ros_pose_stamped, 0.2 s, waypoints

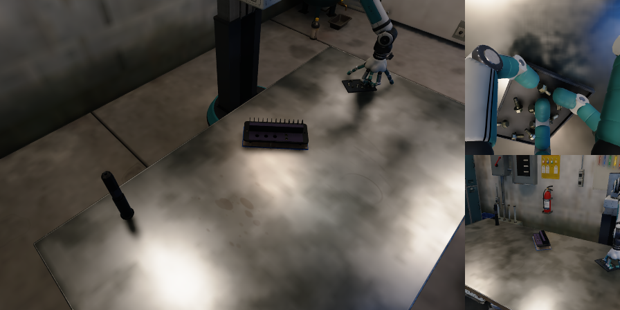R 715 104 6, 0 0 -100, 36 -93 0, 24, tips 0 -20 131, 106 -34 135, 12 16 131, -12 17 131, -107 -34 134. Base. Camera 1105 -1311 973, -45 46 -76, 73 69 -1
pose: {position: {x: 0.7146, y: 0.1040, z: 0.0065}, orientation: {x: 0.983, y: 0.181, z: -0.001, w: 0.002}}
gripper: {position: 0.0242}
thumb: {thumb_x: 0.0000, thumb_y: -0.0198, thumb_z: 0.1306}
index: {index_x: 0.1063, index_y: -0.0345, index_z: 0.1349}
middle: {middle_x: 0.0117, middle_y: 0.0160, middle_z: 0.1310}
ring: {ring_x: -0.0121, ring_y: 0.0167, ring_z: 0.1306}
little: {little_x: -0.1065, little_y: -0.0344, little_z: 0.1344}
base: {forward: 0.0000, left: 0.0000, turn_left: 0.000}

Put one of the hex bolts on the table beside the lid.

pose: {position: {x: 0.7146, y: 0.1040, z: 0.0005}, orientation: {x: 0.983, y: 0.182, z: 0.000, w: 0.002}}
gripper: {position: 0.0203}
thumb: {thumb_x: 0.0000, thumb_y: -0.0195, thumb_z: 0.1305}
index: {index_x: 0.1012, index_y: -0.0327, index_z: 0.1387}
middle: {middle_x: 0.0108, middle_y: 0.0151, middle_z: 0.1310}
ring: {ring_x: -0.0119, ring_y: 0.0163, ring_z: 0.1304}
little: {little_x: -0.0968, little_y: -0.0312, little_z: 0.1409}
base: {forward: -0.0001, left: 0.0004, turn_left: -0.001}
